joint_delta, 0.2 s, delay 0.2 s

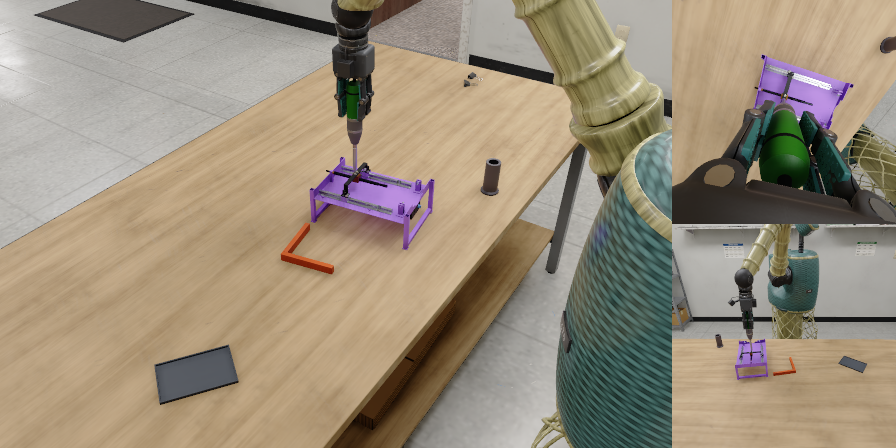R joints 147 6 -44 105 24 -49 51, 586 -625 300, 0 -2 -100, -95 32 0, 35. Torso joints 607. Base. Camera 414 646 946, 14 -78 -61, -99 -15 -3

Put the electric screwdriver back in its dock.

R533498473515483488484491
